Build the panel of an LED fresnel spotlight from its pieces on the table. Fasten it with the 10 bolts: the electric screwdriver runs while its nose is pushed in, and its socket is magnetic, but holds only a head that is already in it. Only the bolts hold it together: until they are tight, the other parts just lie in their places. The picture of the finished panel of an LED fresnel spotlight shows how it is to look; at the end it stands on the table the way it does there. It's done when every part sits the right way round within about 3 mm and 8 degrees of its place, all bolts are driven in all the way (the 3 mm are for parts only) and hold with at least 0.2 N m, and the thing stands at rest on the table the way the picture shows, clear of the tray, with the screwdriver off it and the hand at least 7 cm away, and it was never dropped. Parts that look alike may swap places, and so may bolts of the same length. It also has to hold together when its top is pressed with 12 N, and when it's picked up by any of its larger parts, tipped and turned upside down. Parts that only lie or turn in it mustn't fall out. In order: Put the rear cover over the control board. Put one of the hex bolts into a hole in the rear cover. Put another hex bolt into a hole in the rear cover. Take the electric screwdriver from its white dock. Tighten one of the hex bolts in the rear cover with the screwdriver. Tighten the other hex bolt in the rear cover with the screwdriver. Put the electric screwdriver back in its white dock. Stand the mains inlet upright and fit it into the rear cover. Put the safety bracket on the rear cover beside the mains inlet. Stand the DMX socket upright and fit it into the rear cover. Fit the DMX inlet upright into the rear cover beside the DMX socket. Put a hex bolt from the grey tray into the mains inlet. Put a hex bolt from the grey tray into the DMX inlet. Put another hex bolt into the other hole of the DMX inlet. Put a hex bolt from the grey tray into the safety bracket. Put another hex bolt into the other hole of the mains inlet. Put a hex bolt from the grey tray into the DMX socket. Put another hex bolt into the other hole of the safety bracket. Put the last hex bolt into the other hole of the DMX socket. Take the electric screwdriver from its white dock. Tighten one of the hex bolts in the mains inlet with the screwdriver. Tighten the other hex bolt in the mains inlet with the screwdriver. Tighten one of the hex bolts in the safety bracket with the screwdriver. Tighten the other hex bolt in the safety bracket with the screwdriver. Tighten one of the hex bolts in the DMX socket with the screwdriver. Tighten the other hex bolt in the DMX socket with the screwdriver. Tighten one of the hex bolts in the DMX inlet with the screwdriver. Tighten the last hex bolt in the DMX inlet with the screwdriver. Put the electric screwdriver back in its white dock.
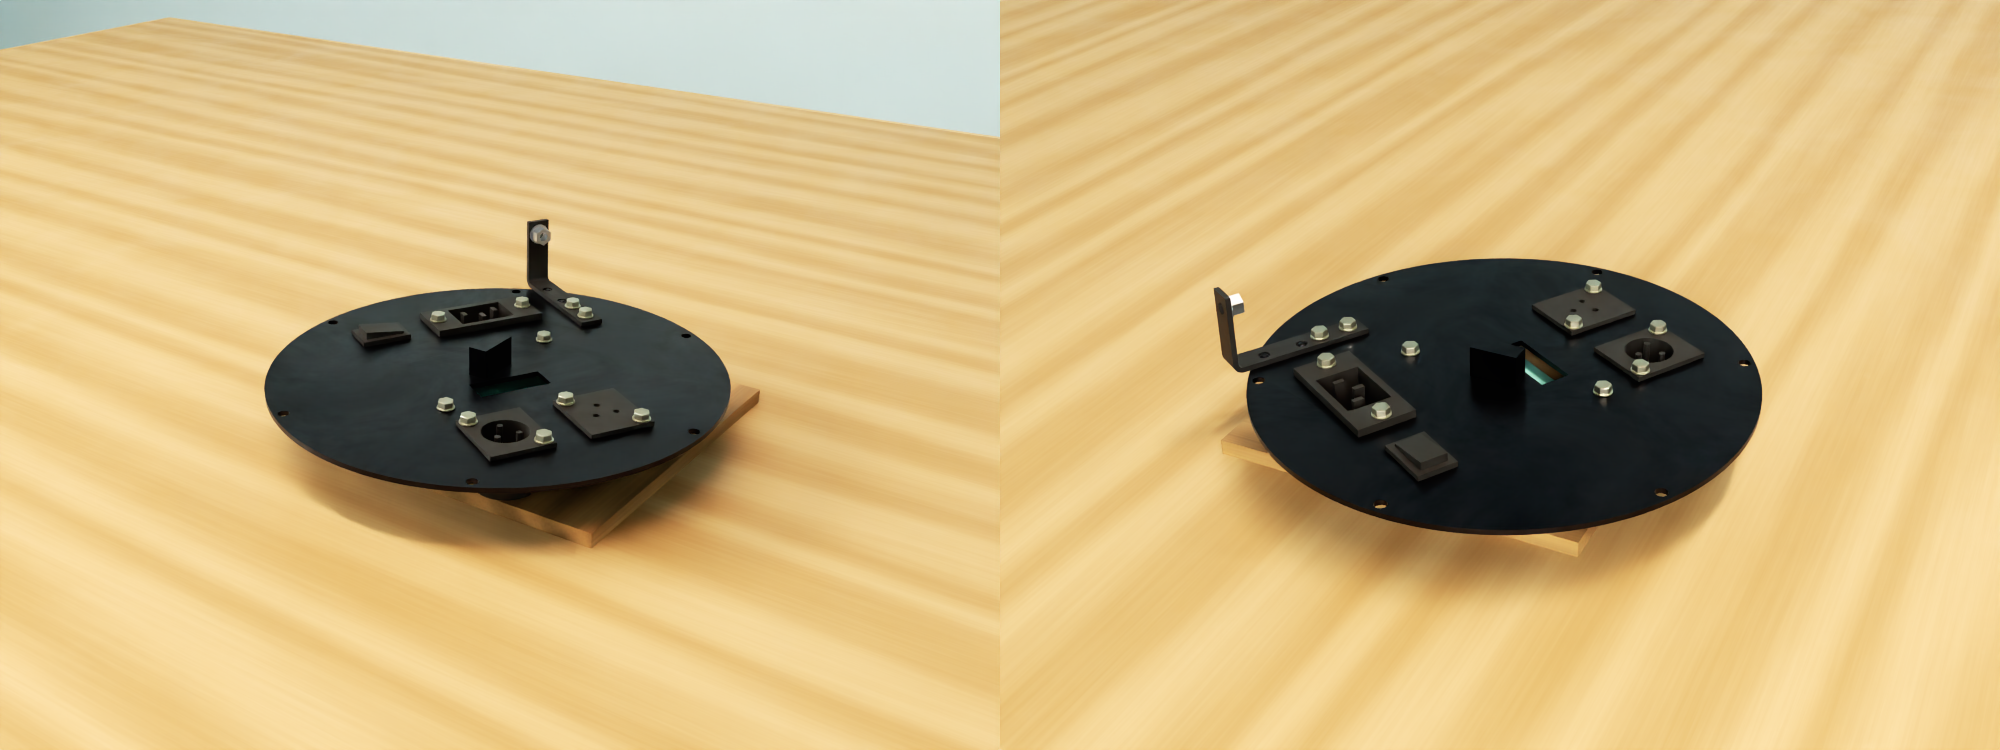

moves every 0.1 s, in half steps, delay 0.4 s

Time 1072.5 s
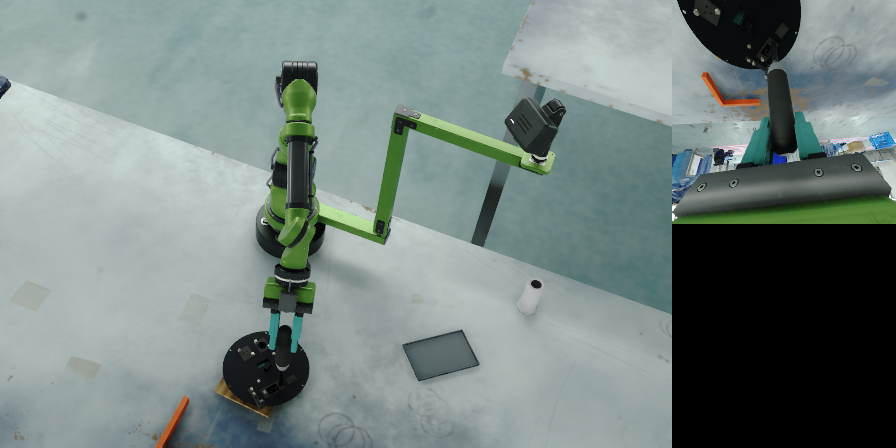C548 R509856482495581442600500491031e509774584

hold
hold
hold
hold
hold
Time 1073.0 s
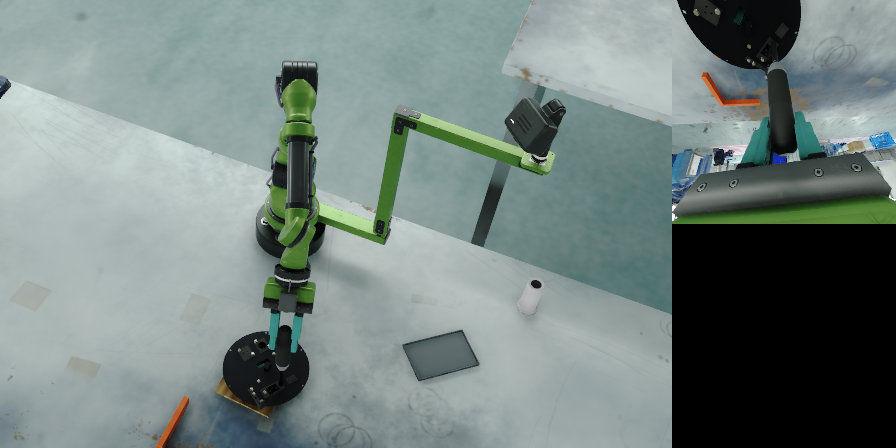C548 R509856482495581442600500491031e509774584

hold
hold
hold
hold
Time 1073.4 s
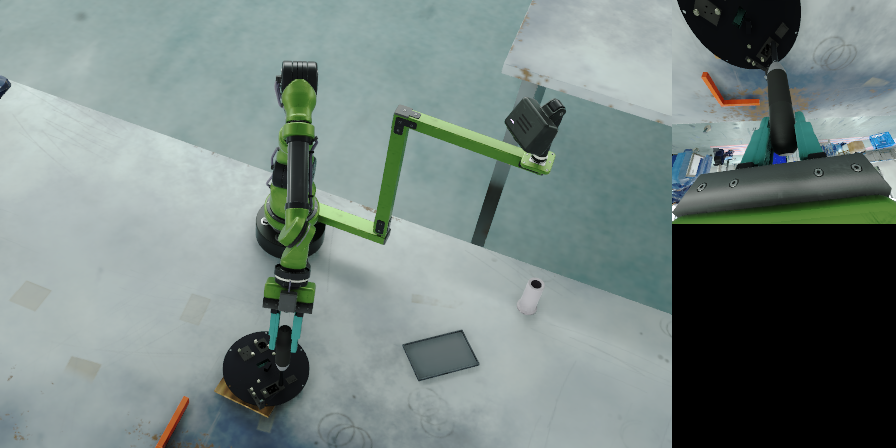C548 R509856482495581442600500491031e509774584

hold
hold
hold
hold
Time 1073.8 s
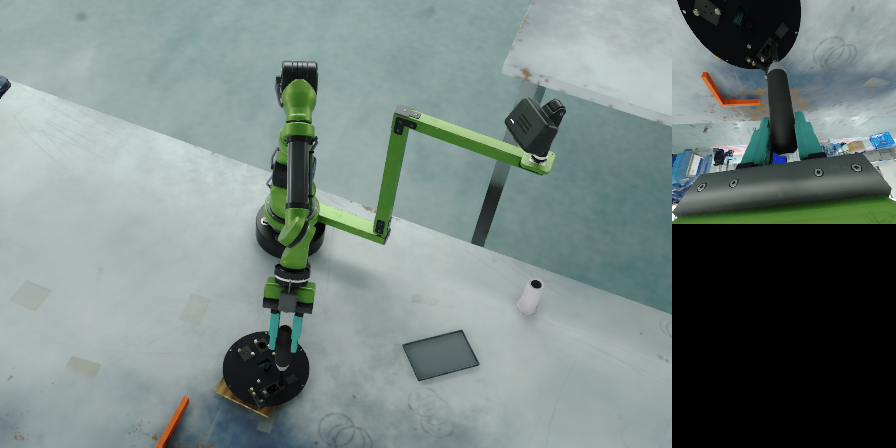C548 R509856482495581442600500491031e509774584

hold
R499510502
R499508502
R500504500
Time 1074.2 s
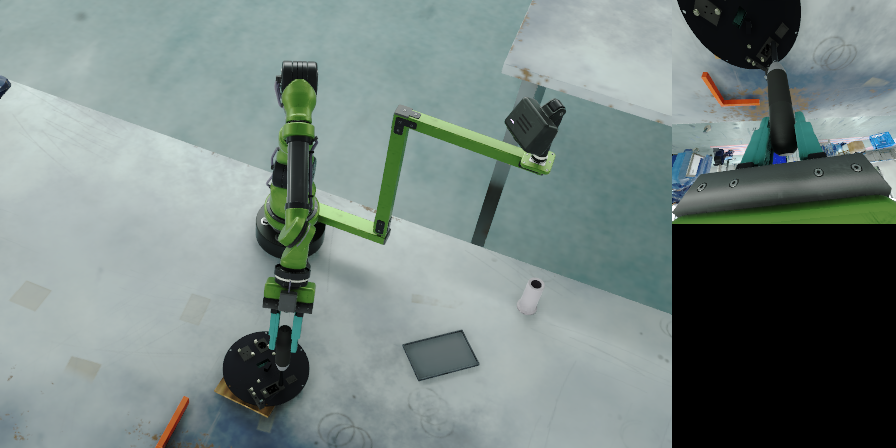C548 R509856482495581442600500491031e509774584

R500500500
R497498501501500498500
R493498502500500494500
R484500502500500489500
